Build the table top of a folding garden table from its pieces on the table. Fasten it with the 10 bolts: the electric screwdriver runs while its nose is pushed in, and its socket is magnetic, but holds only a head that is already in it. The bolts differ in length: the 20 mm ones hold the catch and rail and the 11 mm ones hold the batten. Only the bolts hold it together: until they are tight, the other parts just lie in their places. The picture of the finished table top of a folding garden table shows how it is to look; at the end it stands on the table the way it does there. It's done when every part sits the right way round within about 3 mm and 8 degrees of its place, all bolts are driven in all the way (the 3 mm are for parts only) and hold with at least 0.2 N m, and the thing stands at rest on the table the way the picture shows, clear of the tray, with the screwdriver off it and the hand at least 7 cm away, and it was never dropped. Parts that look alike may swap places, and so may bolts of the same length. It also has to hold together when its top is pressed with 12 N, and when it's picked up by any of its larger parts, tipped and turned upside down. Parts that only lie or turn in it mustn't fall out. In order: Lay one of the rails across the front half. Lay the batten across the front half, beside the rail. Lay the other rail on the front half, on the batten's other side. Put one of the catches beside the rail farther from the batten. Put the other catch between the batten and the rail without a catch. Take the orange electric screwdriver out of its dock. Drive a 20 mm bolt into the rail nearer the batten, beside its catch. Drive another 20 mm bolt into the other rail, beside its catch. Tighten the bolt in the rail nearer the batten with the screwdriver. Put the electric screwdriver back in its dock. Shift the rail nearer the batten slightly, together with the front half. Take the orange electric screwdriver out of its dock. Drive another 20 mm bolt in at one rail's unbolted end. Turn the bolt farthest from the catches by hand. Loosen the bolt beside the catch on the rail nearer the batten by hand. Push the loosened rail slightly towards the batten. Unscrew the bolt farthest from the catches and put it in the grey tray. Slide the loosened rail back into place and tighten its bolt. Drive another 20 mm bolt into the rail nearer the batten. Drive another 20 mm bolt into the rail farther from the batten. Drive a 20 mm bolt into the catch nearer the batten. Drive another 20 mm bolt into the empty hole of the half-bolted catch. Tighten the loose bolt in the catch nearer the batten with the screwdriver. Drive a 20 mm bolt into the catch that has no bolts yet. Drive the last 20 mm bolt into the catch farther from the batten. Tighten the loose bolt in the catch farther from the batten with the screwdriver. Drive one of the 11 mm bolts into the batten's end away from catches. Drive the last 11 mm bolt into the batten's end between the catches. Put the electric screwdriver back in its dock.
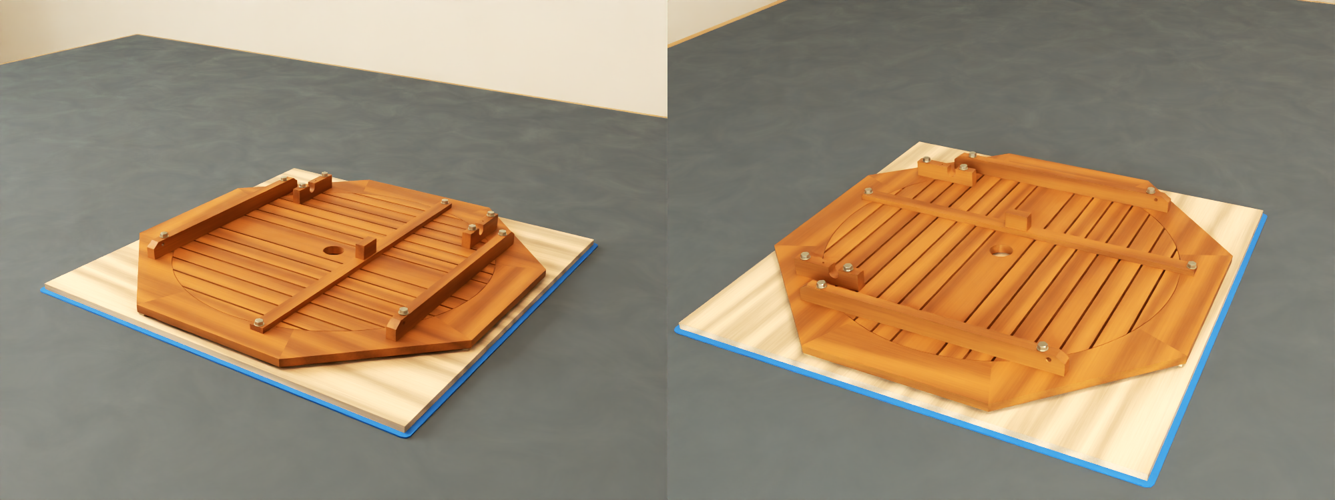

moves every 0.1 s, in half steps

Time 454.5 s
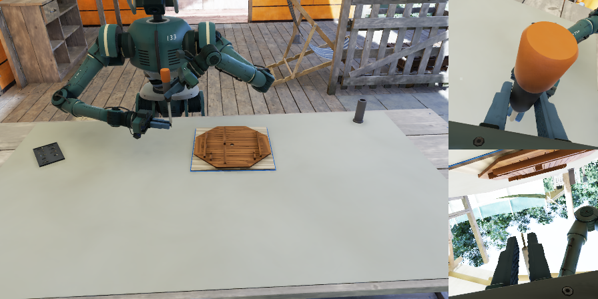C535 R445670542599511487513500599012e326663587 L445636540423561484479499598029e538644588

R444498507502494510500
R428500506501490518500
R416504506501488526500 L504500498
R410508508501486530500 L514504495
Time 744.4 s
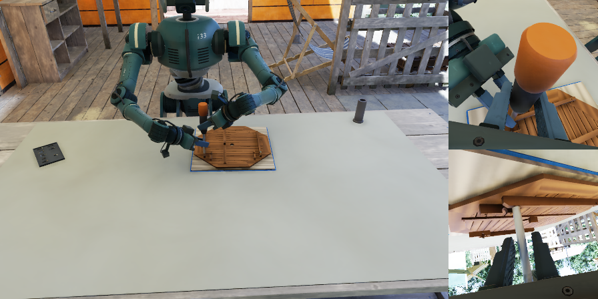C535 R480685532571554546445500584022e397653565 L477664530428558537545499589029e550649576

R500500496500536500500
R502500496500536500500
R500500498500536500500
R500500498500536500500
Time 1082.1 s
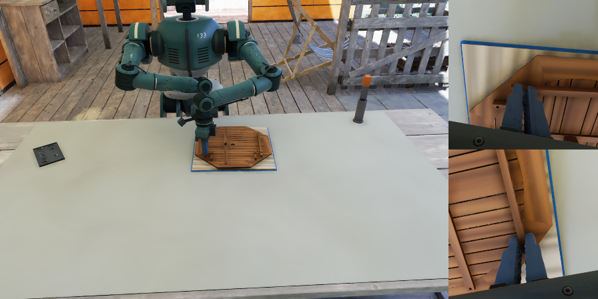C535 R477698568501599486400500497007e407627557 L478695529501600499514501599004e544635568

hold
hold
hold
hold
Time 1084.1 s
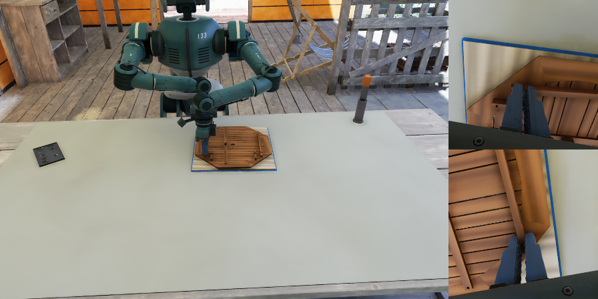C535 R477698568501599487400501495007e405626557 L478695529501600500509500600004e543635568

L504546500502496498500
hold
hold
hold
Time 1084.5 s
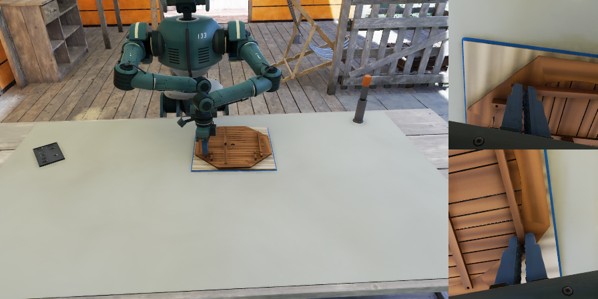C535 R476698568501599487400501495007e405626557 L478695529501600500509500600004e543635568

hold
hold
hold
hold
hold
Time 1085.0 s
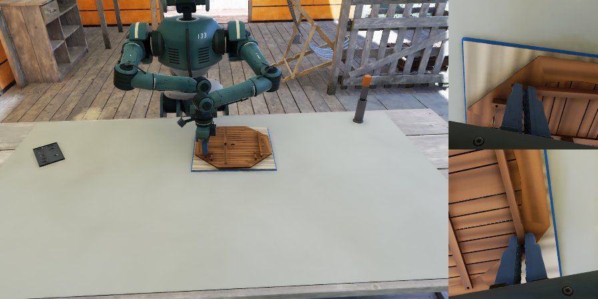C535 R476698568501599487400501495007e405626557 L478695529501600500509500600004e543635568

hold
hold
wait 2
R494496496
R500502496500502502500
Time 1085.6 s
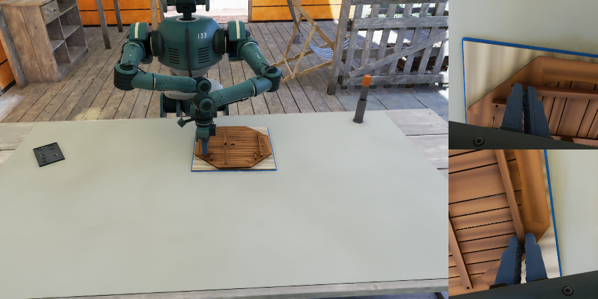C535 R476698568501599486400501495007e406626557 L478695529501600500509500600004e543635568

R500504496
R500504496500502500500
R504504496 L502546500502500498500
R510504496500502498500 L502546500502502498500
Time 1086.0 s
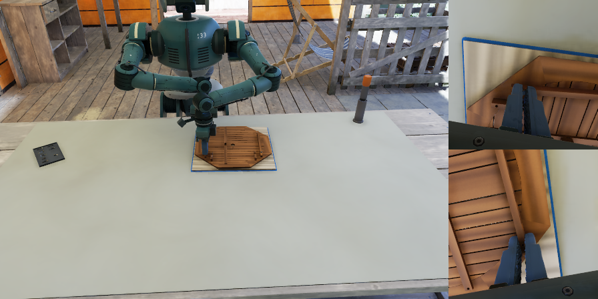C535 R477698568501599486400500496007e406627557 L478695529501600500509500600004e543635568

R512504497 L502546500502506500500
L502546502502506498500
R506498496
R502490496 L502548502502504500500
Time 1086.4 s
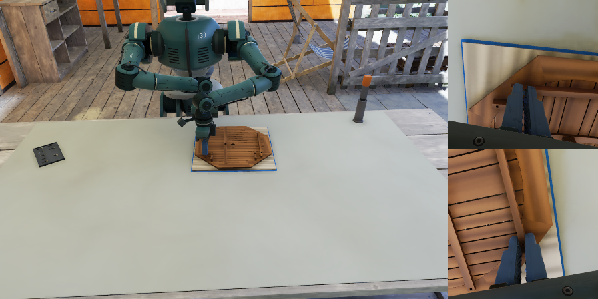C535 R477698568501599486400500497007e407627557 L478695529501600500512500599004e543635568

R502488496500498500500
hold
R500488496 L502548502502498500500
R494488496 L502546502502496500500
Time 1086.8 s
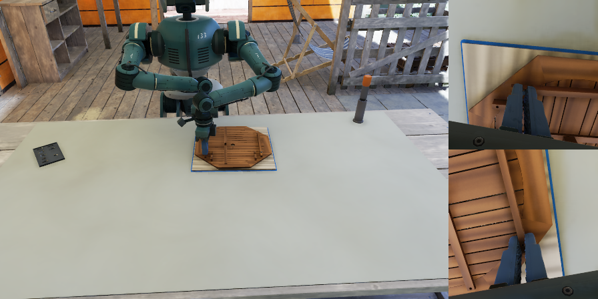C535 R477698568501599486400500497007e407627557 L478695529501600500513500599004e544635568

R490488498500500502500 L502546502502492500500
R488490497 L502546502504492500500
R490490498 L504546502504492500500
L504546502502492500500
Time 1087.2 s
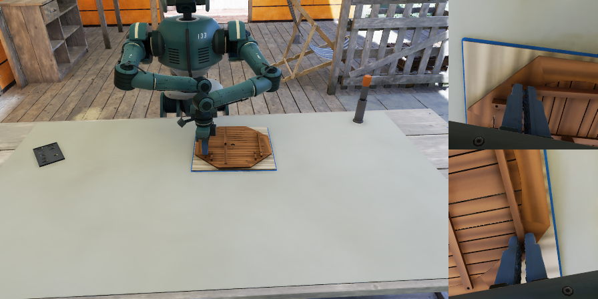C535 R476698568501599486400501496007e406626557 L478695529501600500509500600004e543635568

R494496498
R500502498500502502500 L504546502502494498500
R502504498500502500500
L502546502
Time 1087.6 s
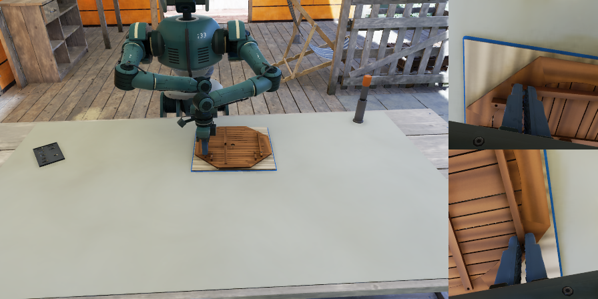C535 R477698568501599486400500496007e406627557 L478695529501600500507500600004e544635568

R504504498 L502546502502500498500
R510502498502500498500 L502546502502504498500
R512502499 L502546502504506498500
L502546502504506498500
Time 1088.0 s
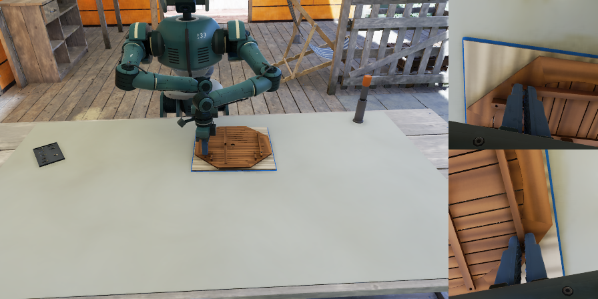C535 R477698568501599486400500497007e407627557 L478695529501600500509500600004e543635568

R506496496 L502546502502506500500
R504490496
R502486496
R502488496500500500500
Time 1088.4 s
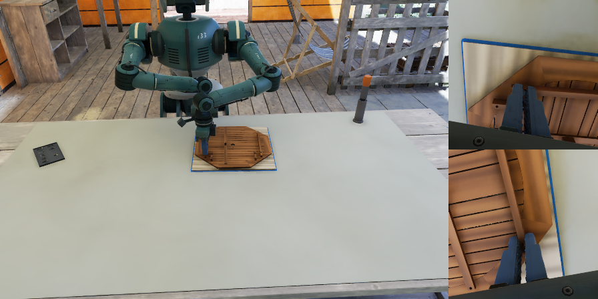C535 R477698568501599486400501496007e407627557 L478695529501600500511500599004e544635568

R498488496 L504546502502498500500
R494488496 L504546502502496500500
R490488496500500502500 L504546502502494500500
R488490495 L504546500502492500500
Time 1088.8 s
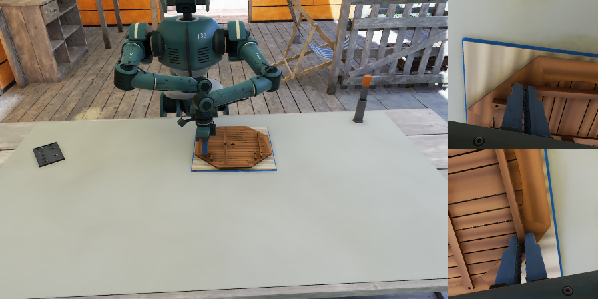C535 R477698568501599486400500496007e406626557 L478695529501600500509500600004e544635568

R488490495 L504546500504492500500
L504546500504492498500
R494496496 L504546500502492498500
R500502496500502502500
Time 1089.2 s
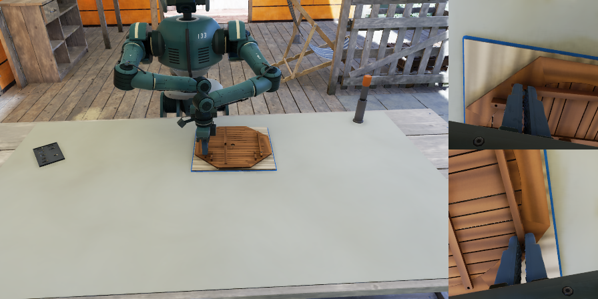C535 R476698568501599486400501496007e406626557 L478695529501600500506499600004e543635568

R500504496
R500504496
R504504496500500500500 L502546500502500498500
R510504496500500498500 L502546500502504498500
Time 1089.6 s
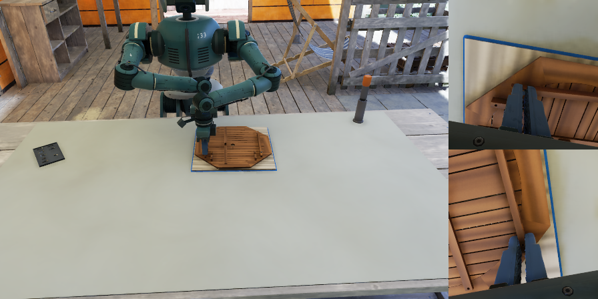C535 R477698568501599486400500496007e406627557 L478695529501600500505500600004e543635568

L502546500502506498500
R506504496 L502546502502506500500
R504498496
R502490496
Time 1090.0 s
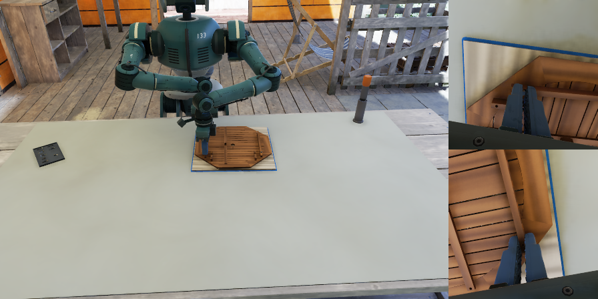C535 R477698568501599486400501497007e407627557 L478695529501600500509500600004e544635568

R502488496502500500500
hold
R498488496
R494490498500500500500 L502546502502496500500
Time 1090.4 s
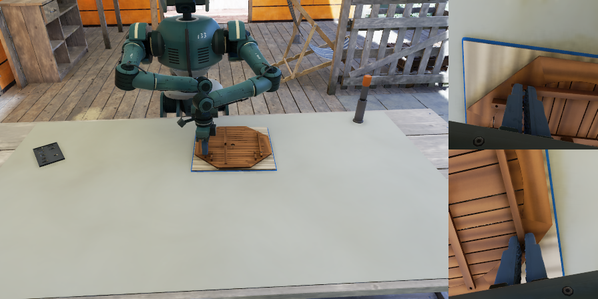C535 R477698568501599486400500497007e407627557 L478695529501600500509500600004e543635568

R488490495500500502500 L502548502502494500500
R486490495 L502548502502492500500
R488490495 L504548502502494500500
R488490495500502504500 L504548502502492500500
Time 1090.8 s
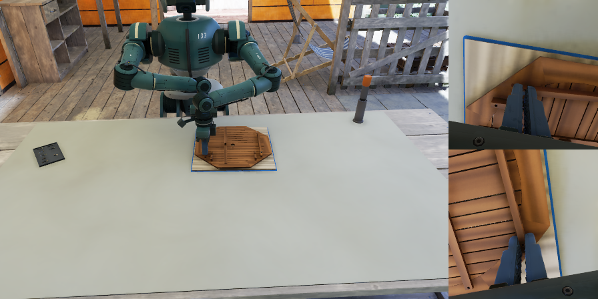C535 R476698568502599486400501496007e405626557 L478695529501600500506500600004e543635568

hold
hold
L504548502504496498500
hold
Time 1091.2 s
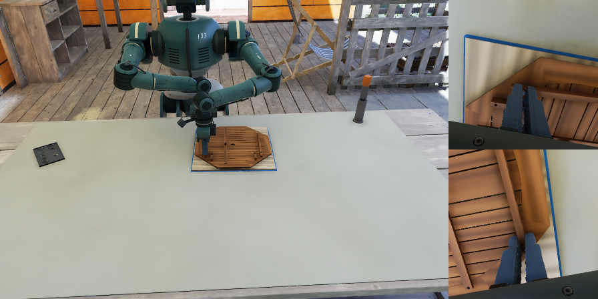C535 R476698568501599486400501496007e405626557 L478695529500600500504500600004e543635568

hold
hold
hold
hold
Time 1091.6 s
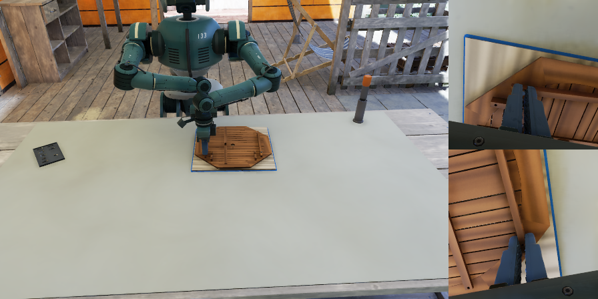C535 R476698568501599486400501496007e405626557 L478695529500600500504500600004e543635568

hold
hold
hold
hold
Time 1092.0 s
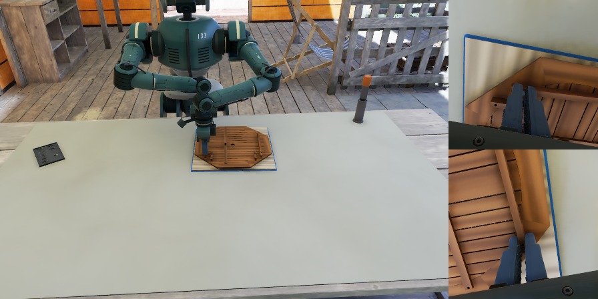C535 R476698568501599486400501496007e405626557 L478695529500600500503500600004e543635568

hold
R490494496
R496500498500502502500
R500504498
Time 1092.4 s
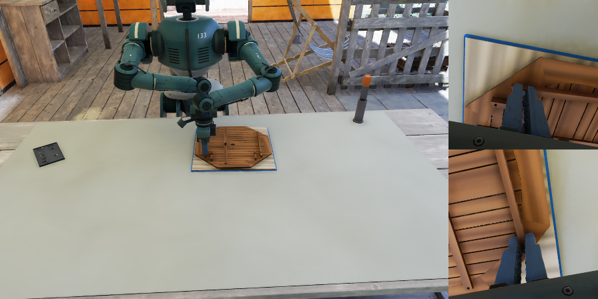C535 R476698568501599486400501496007e406626557 L478695529501600500503500600004e543635568

hold
R502504496 L502548502502500498500
R508504496500500498500 L502548502502502498500
R510504496 L502548502502506498500
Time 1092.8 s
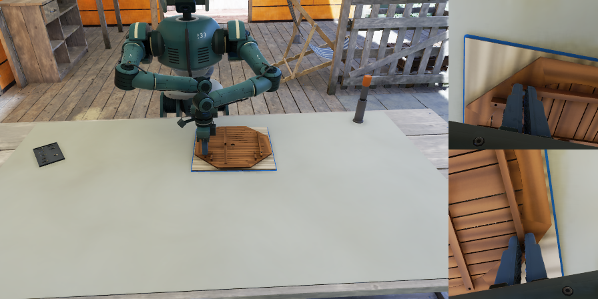C535 R477698568501599486400501497007e406627557 L478695529501600500504500600004e544635568

R508504496 L502548502502506498500
R506500496 L502548502502506498500
R504492498
R502488498502500500500
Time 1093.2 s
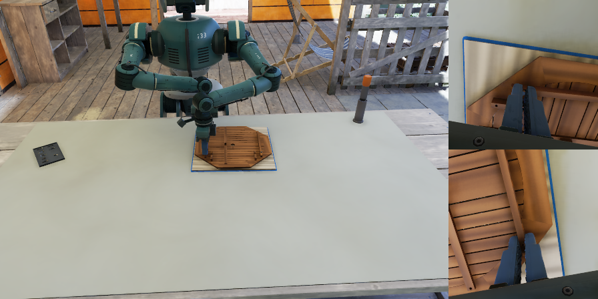C535 R477698568501599486400500497007e407627557 L478695529501600500507500600004e543635568

hold
R500488498 L502548502502500500500
R496490498 L502548502502498500500
R490490498500500502500 L504548502502494500500
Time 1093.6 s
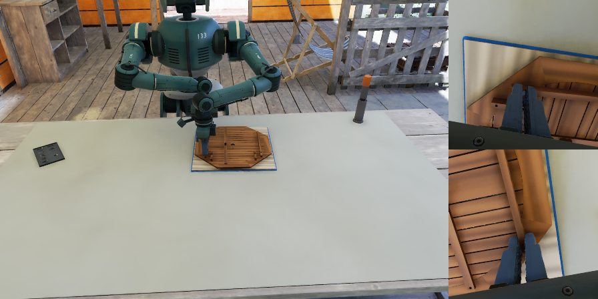C535 R477698568501599486400500496007e406626557 L478695529501600500507500600004e543635568

R486490497 L504548502502492500500
R488490497 L504548502504492500500
L504548502504492500500
R492494498 L504548502502492498500
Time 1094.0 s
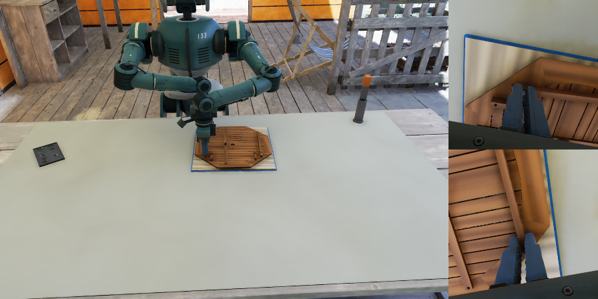C535 R476698568501599486400501496007e406626557 L478695529501600500503500600004e543635568

R498500498500502502500
R500504498
R500504498
R502504498502500500500
